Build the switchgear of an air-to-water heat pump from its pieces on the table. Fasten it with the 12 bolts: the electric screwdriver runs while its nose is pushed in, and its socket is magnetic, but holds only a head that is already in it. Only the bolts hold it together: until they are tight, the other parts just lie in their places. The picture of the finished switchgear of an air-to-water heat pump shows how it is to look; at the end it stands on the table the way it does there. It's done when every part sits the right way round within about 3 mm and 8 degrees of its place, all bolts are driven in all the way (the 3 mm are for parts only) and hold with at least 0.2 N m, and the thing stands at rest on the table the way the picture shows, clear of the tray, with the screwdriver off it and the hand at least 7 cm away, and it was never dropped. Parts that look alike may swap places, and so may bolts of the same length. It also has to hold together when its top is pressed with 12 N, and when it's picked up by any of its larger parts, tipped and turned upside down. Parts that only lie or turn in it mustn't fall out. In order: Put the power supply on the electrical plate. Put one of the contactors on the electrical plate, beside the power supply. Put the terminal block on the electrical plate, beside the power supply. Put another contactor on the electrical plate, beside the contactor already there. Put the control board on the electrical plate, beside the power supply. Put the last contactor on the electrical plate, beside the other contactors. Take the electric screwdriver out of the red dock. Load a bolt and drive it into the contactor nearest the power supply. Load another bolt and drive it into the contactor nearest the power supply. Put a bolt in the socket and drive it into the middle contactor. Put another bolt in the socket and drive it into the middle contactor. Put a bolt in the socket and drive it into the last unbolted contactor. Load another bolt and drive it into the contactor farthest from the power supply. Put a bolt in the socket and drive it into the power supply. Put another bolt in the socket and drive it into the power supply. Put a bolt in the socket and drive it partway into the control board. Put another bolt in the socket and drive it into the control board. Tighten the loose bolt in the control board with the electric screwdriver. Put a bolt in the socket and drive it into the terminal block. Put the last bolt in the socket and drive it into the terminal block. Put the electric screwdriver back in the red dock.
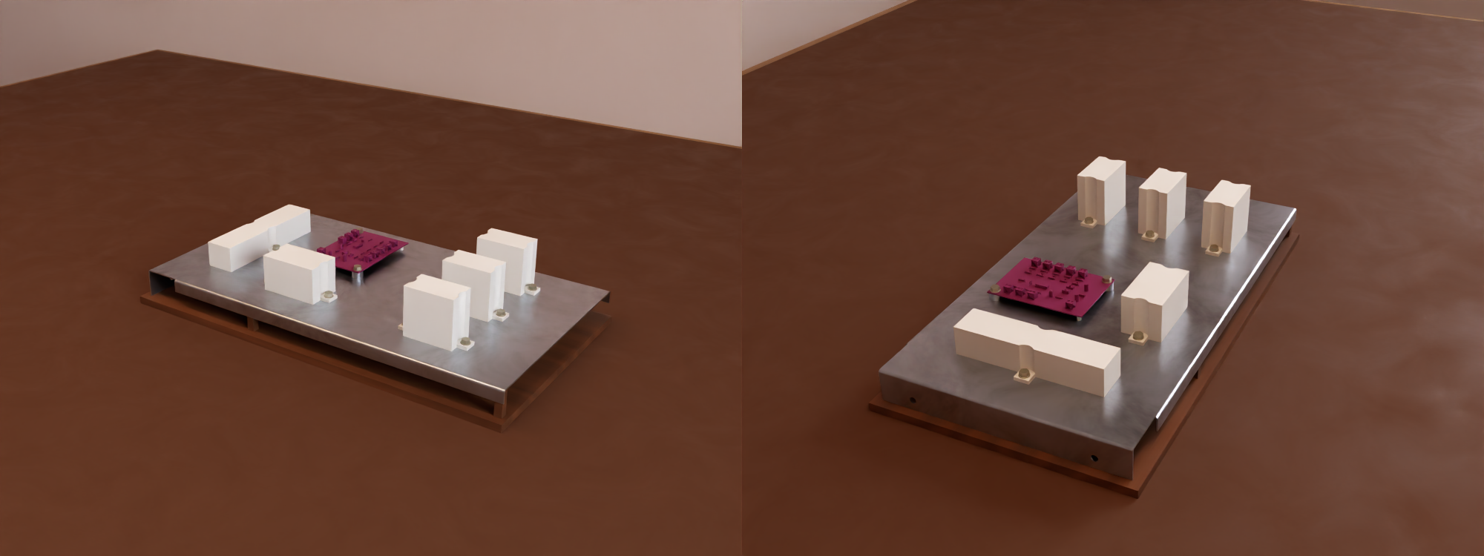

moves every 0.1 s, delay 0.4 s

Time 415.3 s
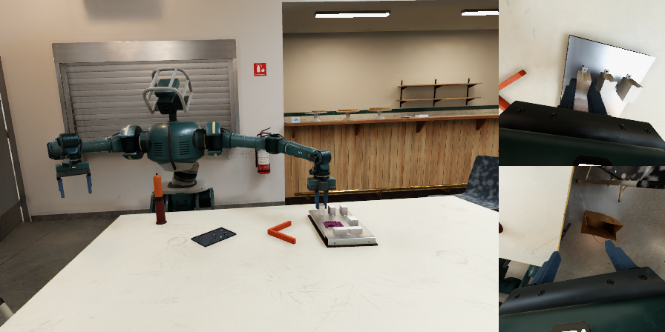C511 R323577533498600501416499446084e275536590 L571602544500600497600500499021e530541605

L499503500
L499502500
L499501500
hold
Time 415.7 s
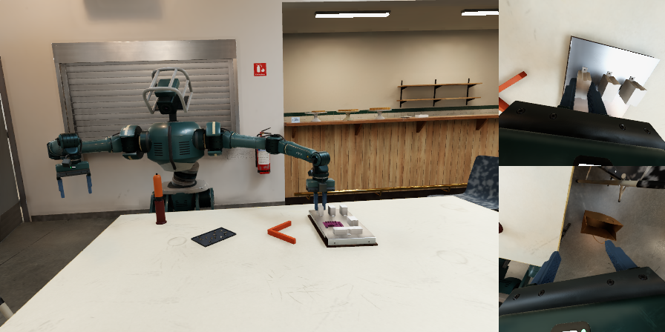C511 R323577533498600501416499446084e275536590 L570604544500600497600500500021e530541606

L501501499
hold
L502501500
L501501501
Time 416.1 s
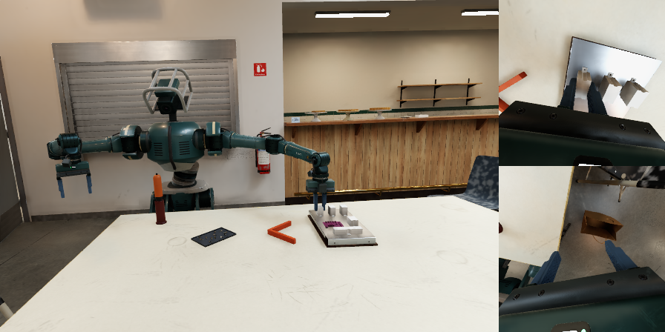C511 R323577533498600501416499446084e275536590 L570605544500600497600500500021e530541606

L500502502
L499502501
L500503500
L500503499
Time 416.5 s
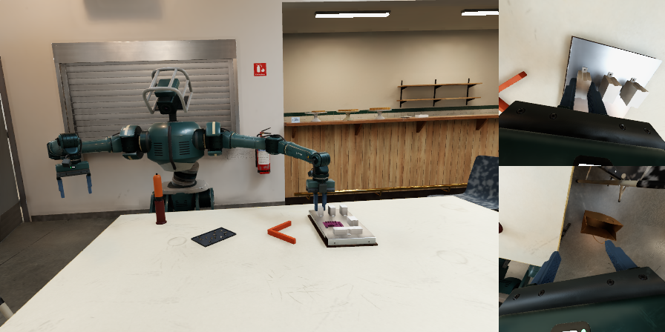C511 R323577533498600501416499446084e275536590 L570605544499600497600501500021e530541605

hold
hold
hold
hold
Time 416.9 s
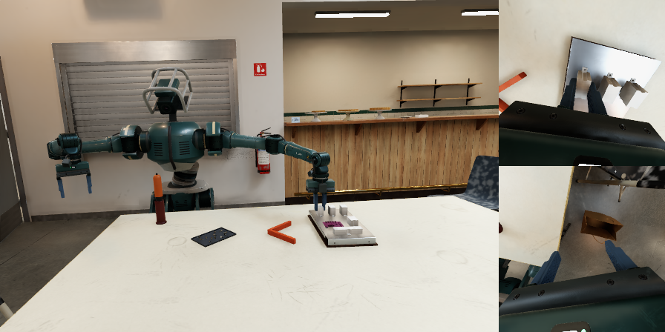C511 R323577534498600501416499446084e275536590 L570605544500600497600500500021e530541606

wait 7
L501504500500501500500
L502504500
L502504499
hold
L502504500
L501502501
L500502502
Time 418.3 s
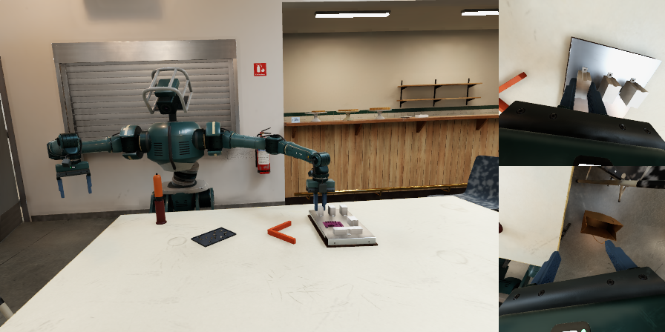C511 R323577534498600501416499446084e275536590 L570605544499600497600501500021e530541605

L499502502
L498502500
L498502499
L499503499
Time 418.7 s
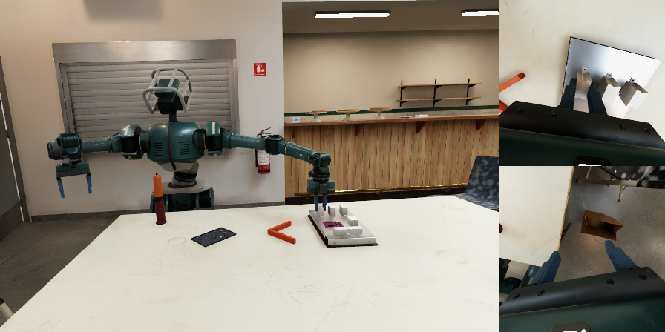C511 R323577533498600501416499446084e275536590 L571605544500600498600500499021e530542605

L500503500
hold
hold
hold
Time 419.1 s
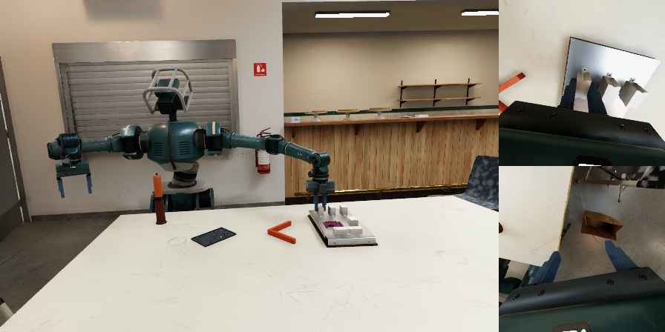C511 R323577533498600501416499446084e275536590 L571605544500600497600500500021e530541606

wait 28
L500503500500500500514
L500503500500500500511
hold
hold
hold
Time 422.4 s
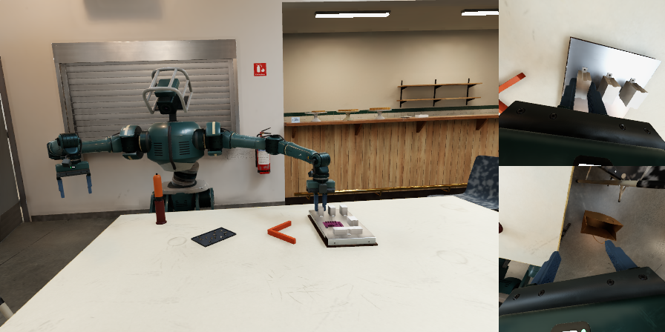C511 R323577533498600501416499446084e275536590 L571605544500600498600500500021e530542605

L500500500
L500496500
L501488500
L501478500
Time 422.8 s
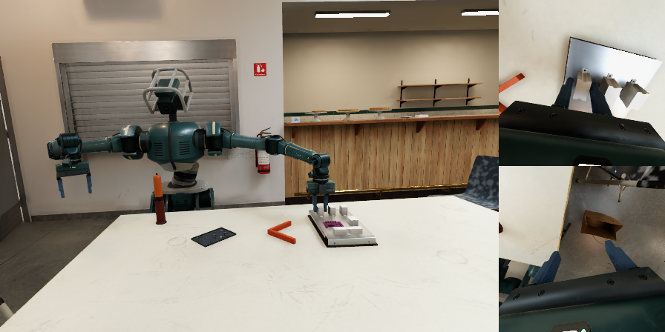C511 R323577533498600501416499446084e275536590 L571606544500600498600500500032e530542605

L500472500
L493468500500505500500
L481467501500516500500
L471471503500526500524
L463480504500534500500
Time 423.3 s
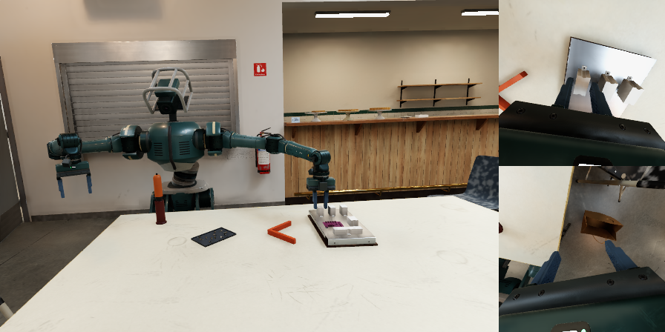C511 R323577533498600501416499446084e275536590 L571601544500600498600500500032e531540606

L458488504500538500500
L456491504500539501500
L456491504501539501500
L456492504501539500500
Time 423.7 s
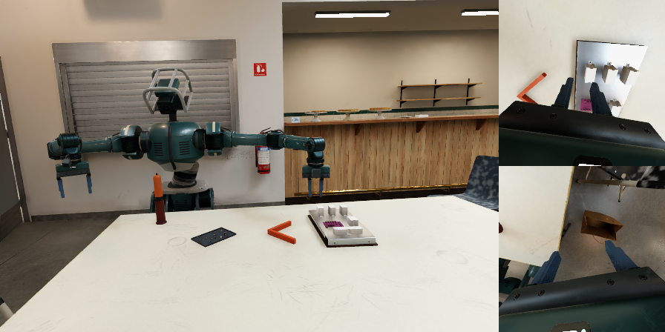C511 R323577533498600501416499446084e275536590 L564588545500600497598500479037e533536612

L456492503500540500500
L458492502500539501500e501495503
L457492503501539501500
L456493504501539501500
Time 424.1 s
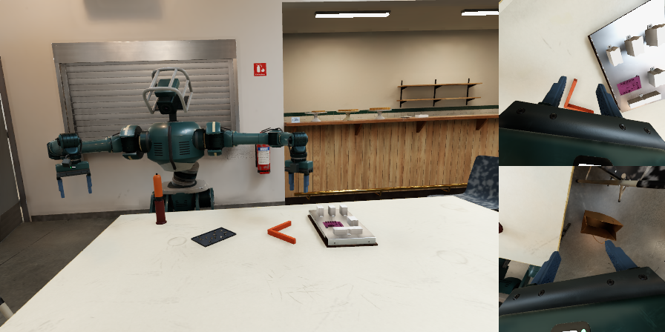C511 R323577533498600501416499446084e275536590 L547583547499600498571499430056e535535620

L455493505500539501500
L455492505500539501500
L457491504500539500500
L457492503500539500500
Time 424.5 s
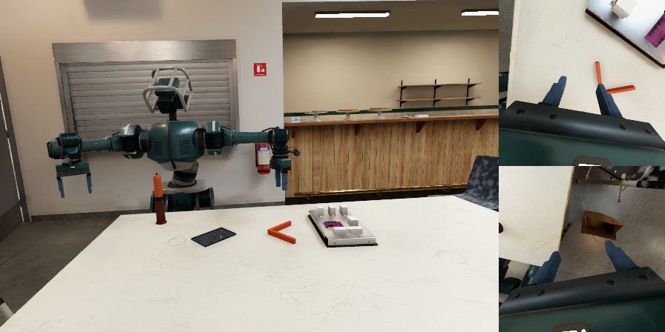C511 R323577533498600501416499446084e275535590 L529579548498600499521499402056e535533621

L457492503500539500500e497497485
Re500503499 L458492504500539500500
L458491505500539501500e495497481
Re500504499 L456490504501539501500
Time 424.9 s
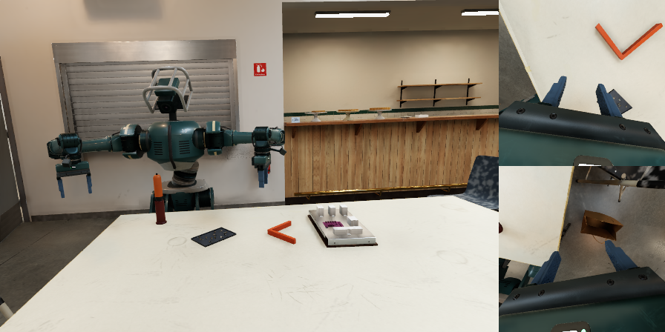C511 R323577533498600501416499446084e275535590 L511576549498600501464500407056e534533619

L456488503500539500500e491491474
Re500504500 L456493504501539500500
L457491504500538501500e488492472
Re500505499 L457493504500538501500
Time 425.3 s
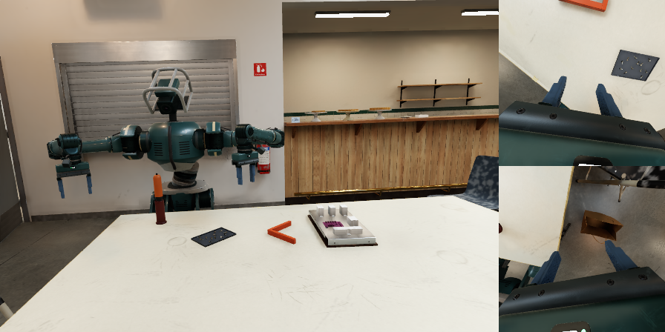C511 R323578534498600501416499446084e275535590 L493573550498600502419500442056e533534612

L457490503500539500500e482493469
Re500504500 L457492504501539500500
L457489504500539500500e477491468
L457492505500538501500
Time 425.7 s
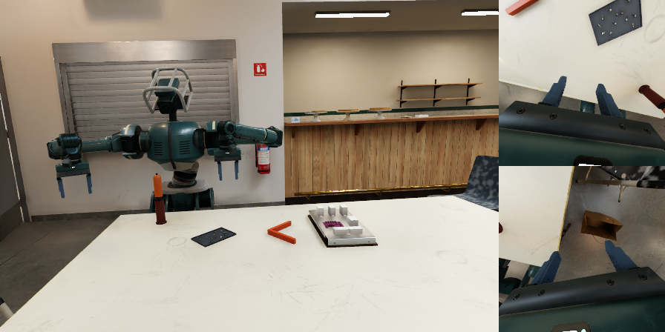C511 R323578534498600501416499446084e275535590 L474568551499600503400500496056e528532600

L456495505500538501500e472493469
L455492503500539501500e470484471
L456492505500539500500
L457492505500538500500e465488475
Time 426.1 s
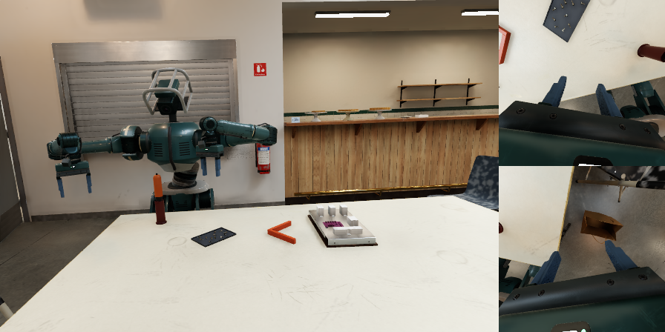C511 R323577533498600501416499446084e275536590 L455564552501600503414500551056e520528586

L457491504500538501500e465482479
L457491503500539501500
L457492503500539500500
L457493503500539500500
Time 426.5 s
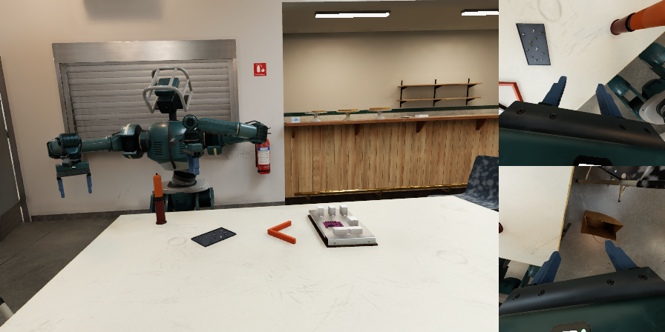C511 R323577534498600501416499446084e275535590 L436561554502600502456499590056e507524573

L459492503500537500500e461489489
L463491503500533501500e466482494
L470492503500527501500
L477495503500521501500
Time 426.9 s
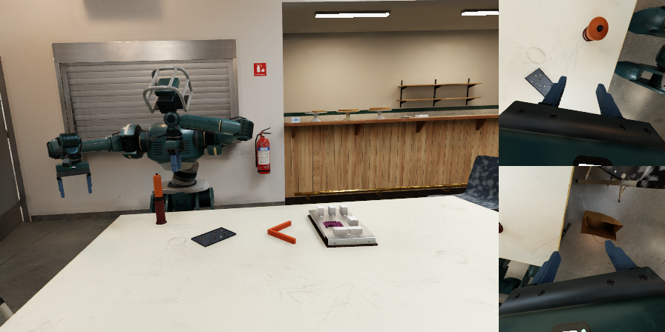C511 R323577533498600501416499446084e275535590 L416557555503600501512499599056e490519563

L485498502500513500500
L493499501500506500500
hold
L500500500
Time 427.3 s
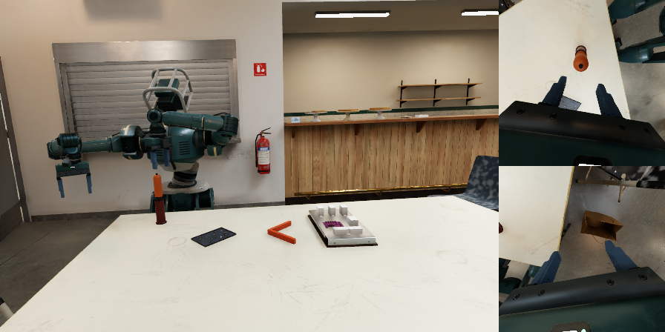C511 R323577533498600501416499446084e275535590 L400554557503600500557499582056e475514559

hold
hold
hold
hold
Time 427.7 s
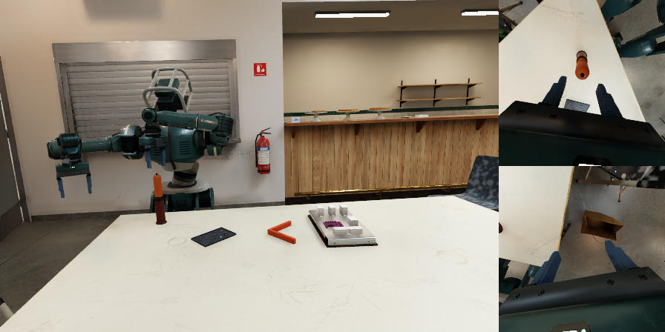C511 R323577533498600501416499446084e275535590 L397553558503600499567499574056e471514558

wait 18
L500501500
L498506501
L497514503
L496522503
L497527502
L498531501
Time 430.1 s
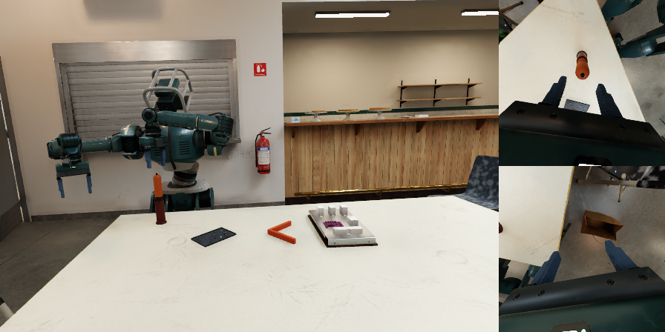C511 R323577533498600501416499446084e275535590 L396553558502600499567499575056e471514558

L500534500
L501532500
L501525500499500501500
L500517500
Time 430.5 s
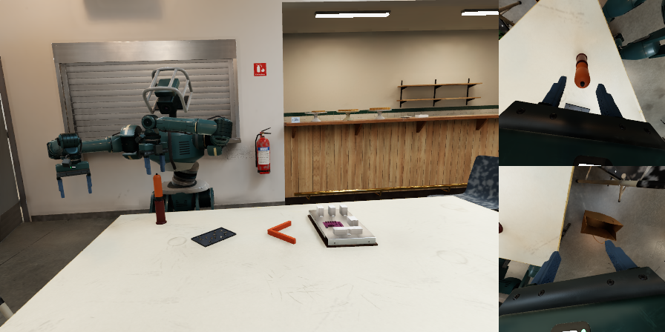C511 R323577533498600501416499446084e275535590 L395562559503600499567499575056e470518557

L500513501
L500507501
hold
hold
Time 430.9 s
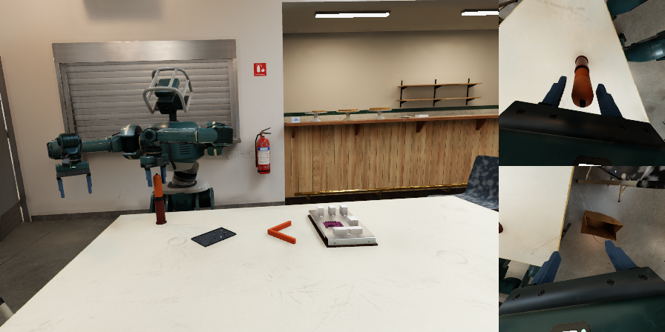C511 R323577533498600501416499446084e275535590 L395574559502600499567499575056e471525556

L500500500500500500460
L500500500500500500460
L500500500500500500460
L500500500500500500460
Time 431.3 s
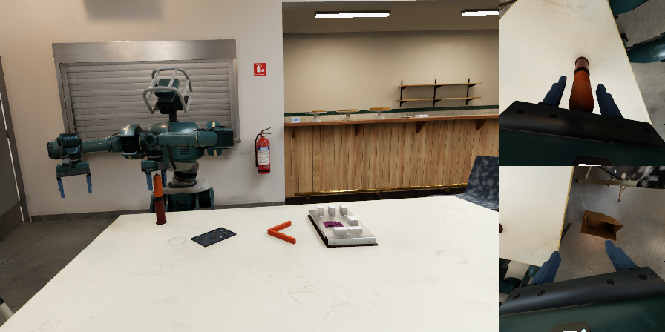C511 R323577533498600501416499446084e275535590 L395578559502600499567500575056e471527556

L500500500500500500462
hold
hold
hold
